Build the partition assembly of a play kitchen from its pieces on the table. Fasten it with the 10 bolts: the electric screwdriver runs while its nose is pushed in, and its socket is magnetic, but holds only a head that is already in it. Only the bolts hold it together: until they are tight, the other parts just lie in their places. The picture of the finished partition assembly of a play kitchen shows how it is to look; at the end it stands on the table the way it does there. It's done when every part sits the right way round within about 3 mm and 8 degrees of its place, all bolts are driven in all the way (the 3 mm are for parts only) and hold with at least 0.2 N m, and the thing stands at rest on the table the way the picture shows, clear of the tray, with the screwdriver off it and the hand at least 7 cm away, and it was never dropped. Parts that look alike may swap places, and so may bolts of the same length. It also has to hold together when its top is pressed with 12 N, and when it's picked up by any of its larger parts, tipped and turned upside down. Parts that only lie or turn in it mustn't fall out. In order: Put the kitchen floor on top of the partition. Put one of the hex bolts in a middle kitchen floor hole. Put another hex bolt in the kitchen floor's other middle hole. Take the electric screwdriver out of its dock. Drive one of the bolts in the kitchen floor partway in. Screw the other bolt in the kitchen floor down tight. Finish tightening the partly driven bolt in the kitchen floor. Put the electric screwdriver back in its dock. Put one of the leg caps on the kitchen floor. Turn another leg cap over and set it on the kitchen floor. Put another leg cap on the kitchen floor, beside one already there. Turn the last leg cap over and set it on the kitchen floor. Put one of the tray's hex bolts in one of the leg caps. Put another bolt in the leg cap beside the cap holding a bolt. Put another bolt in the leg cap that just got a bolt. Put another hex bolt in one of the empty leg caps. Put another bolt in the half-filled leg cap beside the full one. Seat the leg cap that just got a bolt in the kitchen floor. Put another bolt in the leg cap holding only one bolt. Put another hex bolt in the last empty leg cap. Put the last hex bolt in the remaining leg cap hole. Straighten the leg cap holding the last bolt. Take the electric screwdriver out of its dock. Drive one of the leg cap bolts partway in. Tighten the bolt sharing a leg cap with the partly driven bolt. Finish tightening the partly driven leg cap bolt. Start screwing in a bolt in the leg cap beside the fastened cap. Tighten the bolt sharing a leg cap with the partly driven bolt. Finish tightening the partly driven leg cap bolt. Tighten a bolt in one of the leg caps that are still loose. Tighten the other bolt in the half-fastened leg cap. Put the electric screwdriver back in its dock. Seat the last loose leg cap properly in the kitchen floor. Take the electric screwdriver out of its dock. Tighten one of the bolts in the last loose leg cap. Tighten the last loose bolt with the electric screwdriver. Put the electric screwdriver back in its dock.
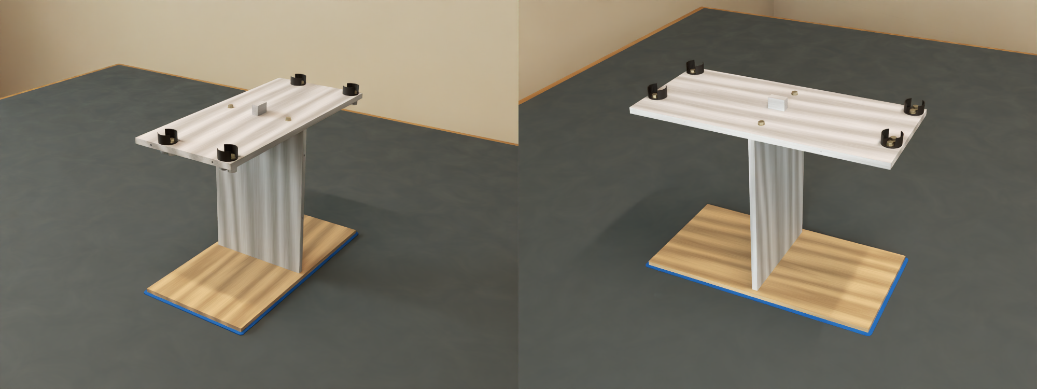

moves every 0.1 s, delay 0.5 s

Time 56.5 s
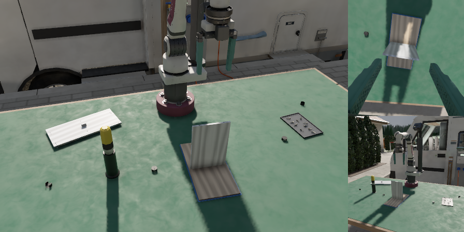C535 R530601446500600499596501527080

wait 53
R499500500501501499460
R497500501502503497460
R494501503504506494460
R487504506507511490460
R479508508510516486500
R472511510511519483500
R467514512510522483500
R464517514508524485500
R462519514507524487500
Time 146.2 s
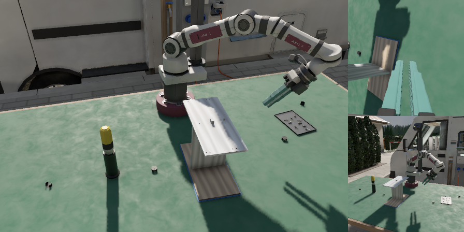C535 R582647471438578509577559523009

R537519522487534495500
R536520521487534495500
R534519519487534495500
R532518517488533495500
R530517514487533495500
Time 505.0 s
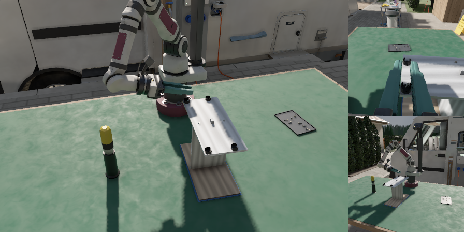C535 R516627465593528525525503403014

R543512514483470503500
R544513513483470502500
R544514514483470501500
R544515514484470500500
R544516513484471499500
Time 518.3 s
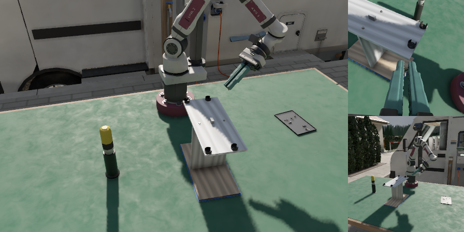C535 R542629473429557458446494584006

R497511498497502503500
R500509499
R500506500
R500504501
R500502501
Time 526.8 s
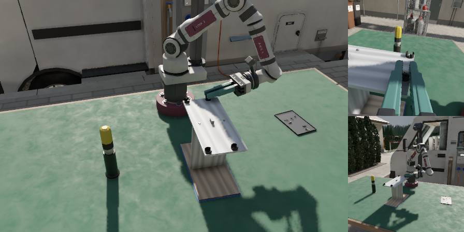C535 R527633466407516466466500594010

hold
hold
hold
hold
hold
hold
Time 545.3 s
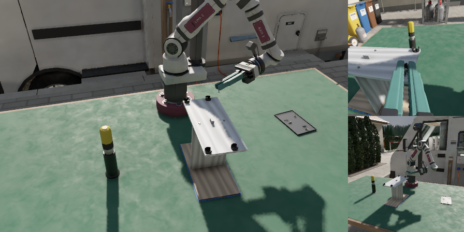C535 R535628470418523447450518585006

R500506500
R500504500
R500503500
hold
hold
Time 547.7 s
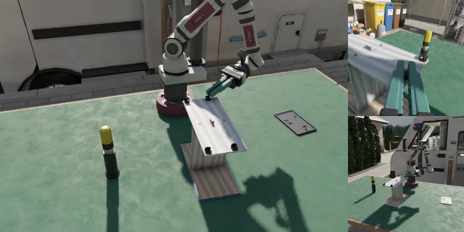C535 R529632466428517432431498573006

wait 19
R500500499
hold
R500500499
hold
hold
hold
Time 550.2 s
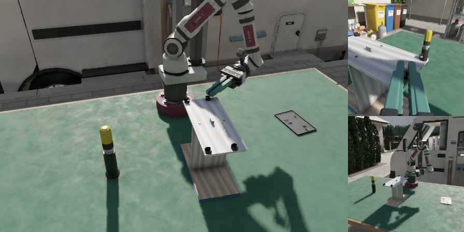C535 R529632467429517432431502573006

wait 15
R500500501
hold
hold
hold
hold
hold
hold
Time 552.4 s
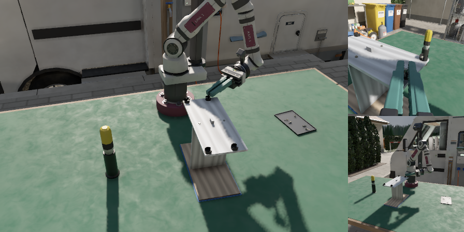C535 R529632466429517432431502573006

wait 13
R500500500499500500500
hold
R500500500499500500500
hold
hold
hold
hold
hold
hold
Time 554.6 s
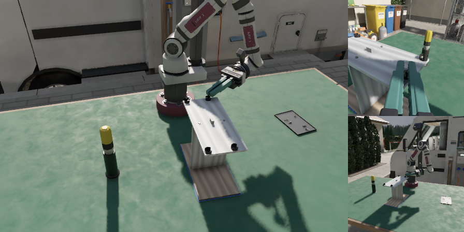C535 R529632466429516432431503573006

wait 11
R500501500
R500502500
R500502500
R500502500
hold
hold
hold
hold
hold
hold
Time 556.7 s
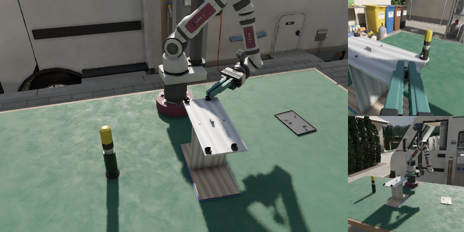C535 R529633466429516432431503573006

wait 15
R500500500500500500514
R500500500500500500504
hold
hold
hold
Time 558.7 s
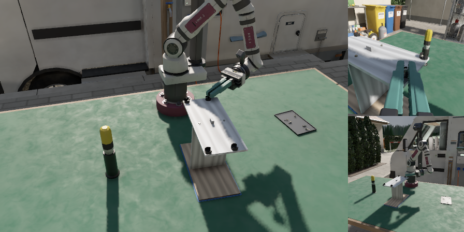C535 R529633466429516432431503573006

hold
hold
hold
hold
hold
hold
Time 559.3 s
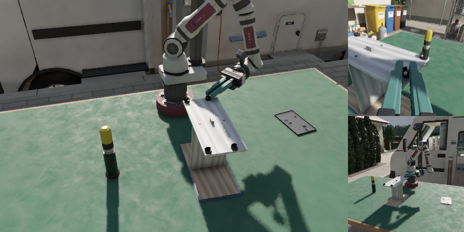C535 R529633466429516432431503573010

hold
hold
hold
hold
hold
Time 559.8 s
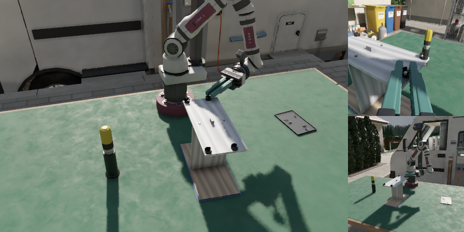C535 R529633466429516432431503573010

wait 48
R500499501
R501497502
R502493502500501500500
R503490503502502499504
R507491505506505498500
R512494509510510497500
R518501513516514494497
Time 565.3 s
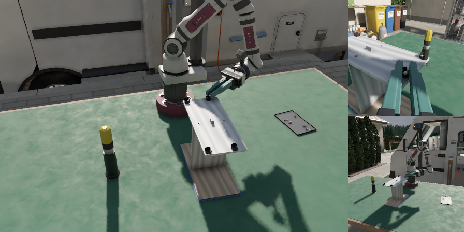C535 R529633467429516432431503572010

R525508516521517491500
R532514519525517488500
R538517521528515484500
R543518522528511481500
R547519523527507478500
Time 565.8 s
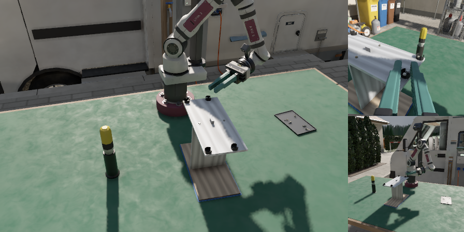C535 R533629469424524440438499578014

R550519523524503476500
R553519523521499475500
R553519523518495474500
R552519522514492474500
R552520519509490475500
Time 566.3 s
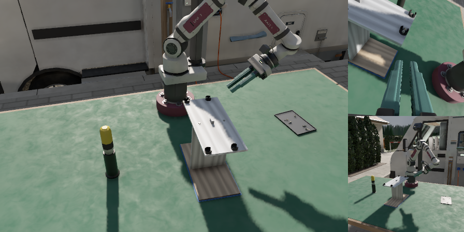C535 R551636480423561482457472586011

R553521517505488476500
R552523516502487477500
R551524517500486479500
R550526516498487483500
R548527514497489486500
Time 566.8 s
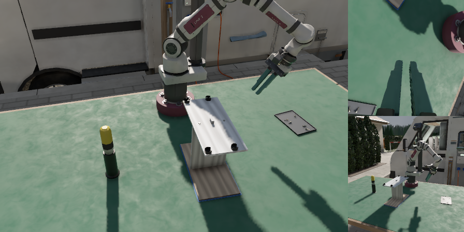C535 R581647494460591508436466568011

R545530512497492489500
R542533512498495492500
R535534510499497495500
R526534508
R517531505
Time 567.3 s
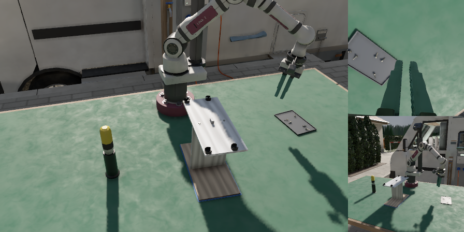C535 R606658502489599504415488551011

R510526502
R504520500
R501514500
R500508500499500499500
hold
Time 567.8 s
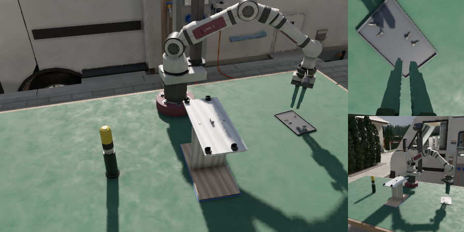C535 R626675508499600501410498543011

hold
hold
hold
hold
hold
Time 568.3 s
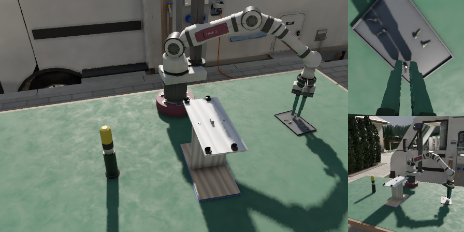C535 R628684508500600500410500543011

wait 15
R500502500
R499505500500499500500
R499506500500498500500
R500505500
hold
hold
hold
hold
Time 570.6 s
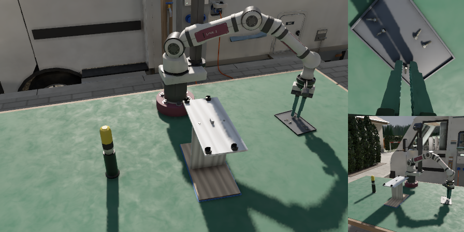C535 R628686508500600500409500542011

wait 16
R500500499
hold
hold
hold
hold
hold
hold
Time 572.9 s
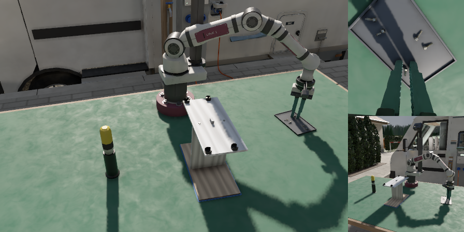C535 R628687508500600500409500541011

hold
hold
hold
hold
hold
hold
hold
hold
hold
hold
hold
hold
hold
hold
R500500500500500500489
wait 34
R500497500
R500494500
R499488498499499499500
R497482496497498498500
R492476490493496498500
R487472483489493497500
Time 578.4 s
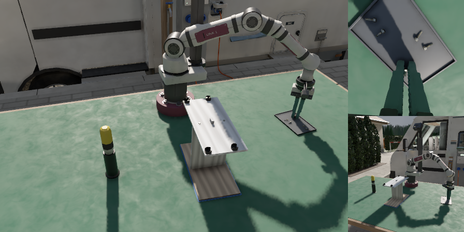C535 R628687508500600500409500541006

R481471475485490496500
R477471468481489497500
R475472464480489498500
R474473461480489499500
R472473460479489502500
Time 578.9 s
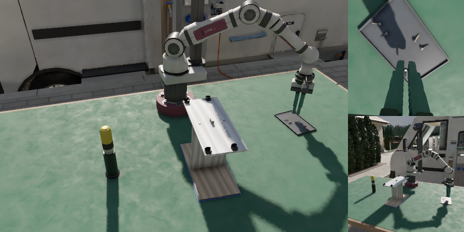C535 R627679506504600495408505538006

R472473460479490504500
R471473460479493507500
R470473459479497509500
R469474458479501511500
R469477457479505513500
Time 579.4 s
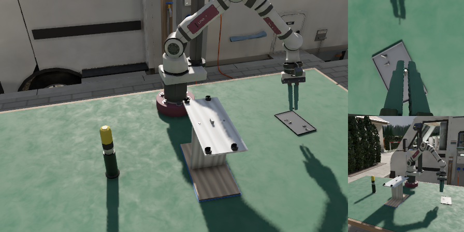C535 R613662486515592463403521512006

R466479456481510514500
R464479456482513513500
R463481458483515511500
R463483460485517510500
R462483461486518508500
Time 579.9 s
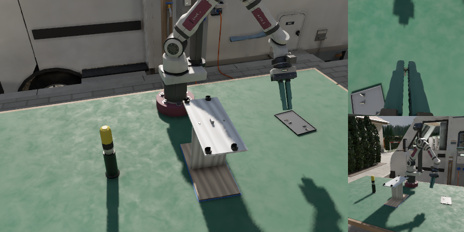C535 R599649467509577437401510498006

R461483461487519507500
R462484462488518506500
R463485462488518505500
R463487463488518504500
R464489464488518504500
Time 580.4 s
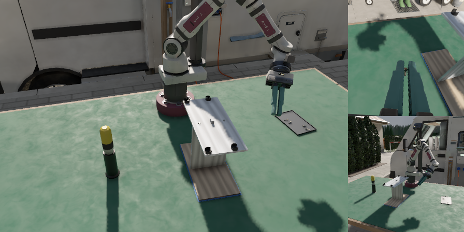C535 R580639444478554419403491521006

R465490464489518503500
R466491466489518502500
R471496472490516502500
R477503478491512501500
R486509486494508501500
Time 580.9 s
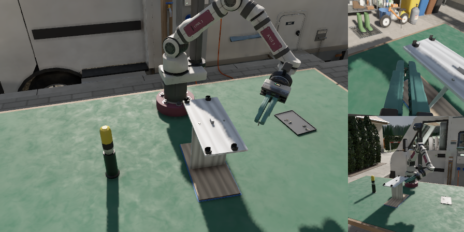C535 R560631423446534423416490554006

R494512492497505501500
R498511497498502500500
R499508499
R500506500
R500504500
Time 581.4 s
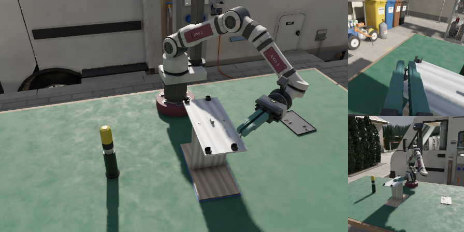C535 R544628407424519438437500577006

hold
hold
hold
hold
hold
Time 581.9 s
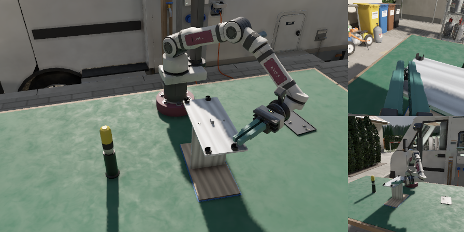C535 R542633405421517441440502580006

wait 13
R500500500500500499500
R499500500498500498500
hold
hold
hold
hold
hold
hold
